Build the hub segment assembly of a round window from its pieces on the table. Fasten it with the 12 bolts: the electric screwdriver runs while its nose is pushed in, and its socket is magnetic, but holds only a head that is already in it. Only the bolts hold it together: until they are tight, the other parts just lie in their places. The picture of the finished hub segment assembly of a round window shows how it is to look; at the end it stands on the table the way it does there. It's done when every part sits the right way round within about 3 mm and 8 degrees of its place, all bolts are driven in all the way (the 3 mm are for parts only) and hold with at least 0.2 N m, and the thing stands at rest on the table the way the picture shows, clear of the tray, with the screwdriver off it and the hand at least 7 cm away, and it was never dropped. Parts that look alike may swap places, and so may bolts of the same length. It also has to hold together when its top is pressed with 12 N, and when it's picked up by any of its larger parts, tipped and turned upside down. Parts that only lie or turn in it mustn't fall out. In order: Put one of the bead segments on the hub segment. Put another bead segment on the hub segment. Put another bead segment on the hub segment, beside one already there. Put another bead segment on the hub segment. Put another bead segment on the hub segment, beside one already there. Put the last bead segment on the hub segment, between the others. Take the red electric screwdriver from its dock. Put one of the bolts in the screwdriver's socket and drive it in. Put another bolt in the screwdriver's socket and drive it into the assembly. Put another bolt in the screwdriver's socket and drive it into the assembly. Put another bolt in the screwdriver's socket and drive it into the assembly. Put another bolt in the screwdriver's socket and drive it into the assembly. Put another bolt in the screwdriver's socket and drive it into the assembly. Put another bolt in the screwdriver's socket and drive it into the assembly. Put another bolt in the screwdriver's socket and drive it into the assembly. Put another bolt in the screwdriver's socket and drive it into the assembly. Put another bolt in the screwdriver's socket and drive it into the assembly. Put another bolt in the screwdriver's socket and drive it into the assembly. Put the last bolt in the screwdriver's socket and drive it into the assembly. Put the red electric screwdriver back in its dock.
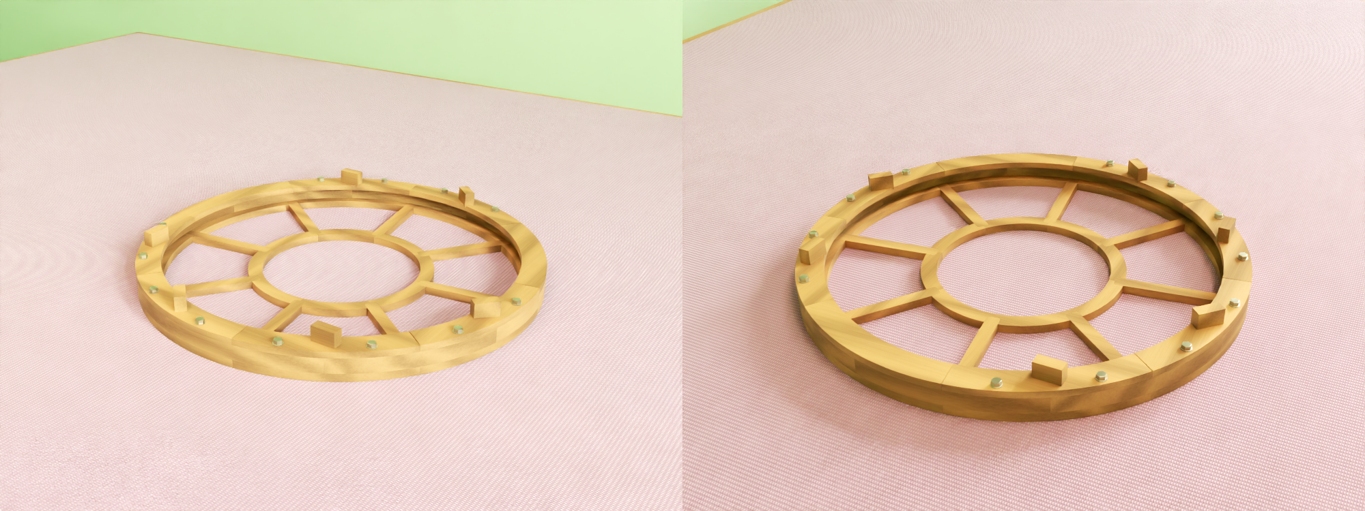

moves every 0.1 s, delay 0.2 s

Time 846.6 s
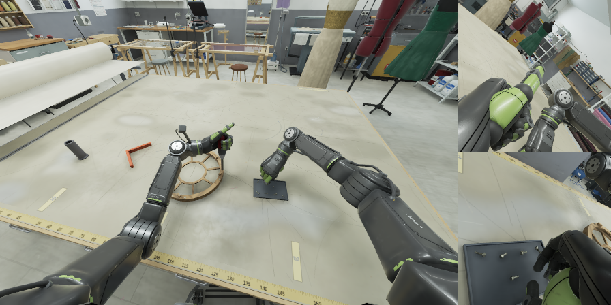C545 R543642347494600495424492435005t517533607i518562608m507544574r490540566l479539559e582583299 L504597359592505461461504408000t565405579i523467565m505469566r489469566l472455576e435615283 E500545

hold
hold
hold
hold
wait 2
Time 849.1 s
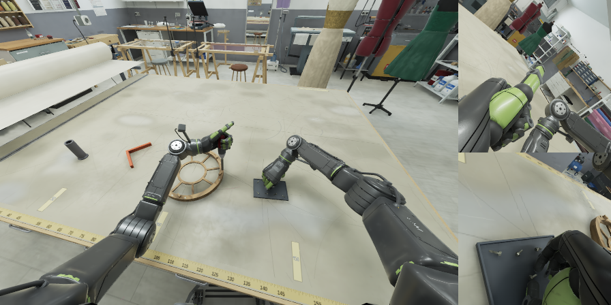C545 R545649345494600496420493440005t517533606i518561608m507544574r490540566l479539559e586586296 L504596359592504461461504408000t565405579i523467565m505469566r489469566l471455576e431613284 E500545

Rt501506498i501494497
Rm500500497r500500497l501500497
Rm500500497r500500497
R500501499t500502500i500498500m500500497r500500497l501501498
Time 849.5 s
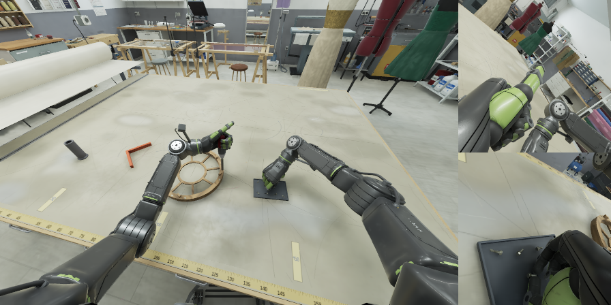C545 R545650344494600496420492440000t518539603i519556605m507544571r490540564l479539557e585587295 L504596359592503461461503408000t565405579i523467565m505469566r489469566l471455576e431613284 E500545

Ri500498500m500500497r500500497l500500498
Rt500502500i500497500m500500497r500500497l500500498
R500500499t500502500m500500497l500500498
R500499499i500497500m500500497r500501497l500501498
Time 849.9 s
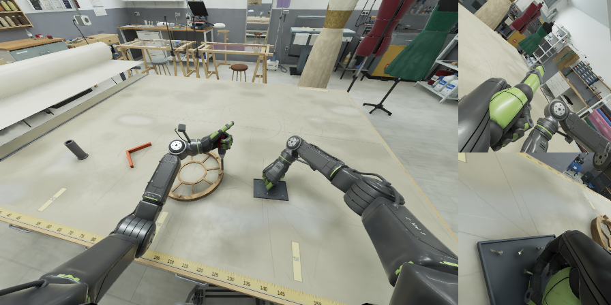C545 R545650344494600496421492440000t518541603i519554605m507544568r490540560l479540555e585587296 L504596359592503461461504408000t565405579i523467565m505469566r489469566l471455576e431613284 E500545

R499498499t500503500m500500497l500501498
R499498499i500497499m500501498
R499497499t500504499i500496499r499501499l500501499
Ri501496499m500501499l500501499
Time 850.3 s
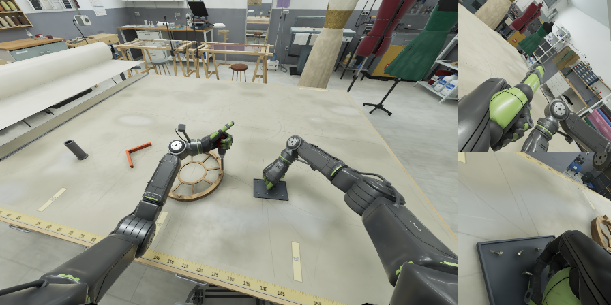C545 R545649344494600495421492440000t518541604i519553606m507544564r490541557l479541552e585587295 L504596359592503461461503408000t565405579i523467565m505469566r489469566l471455576e431613284 E500545

R500496499t501504498r500502499
R500495499t501505498i501496498
R499499499r500502499 L499498499500500500500
Ri500496498
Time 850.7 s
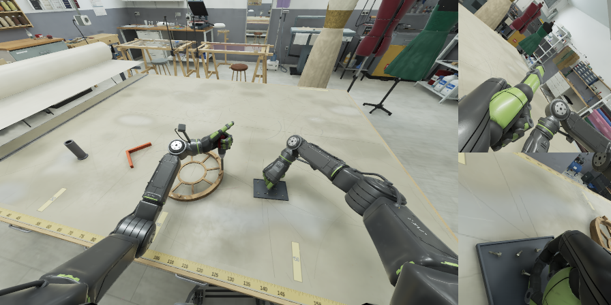C545 R545648344494600496421492440000t518541605i520552606m507545563r490542556l478542551e586586295 L504596359592503461461503408000t565405579i523467565m505469566r489469566l471455576e431613284 E500545

Ri500495498
hold
Ri501495498
R500499499t501506497
